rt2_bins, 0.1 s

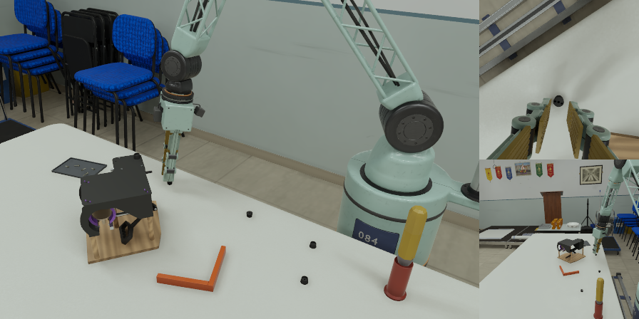R 327 -606 809, 14 -12 -98, 64 77 0, 28. Base. Camera 1096 162 1461, -73 -48 -49, -56 83 2

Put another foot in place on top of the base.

0 125 130 123 128 128 128 215 128 128 128
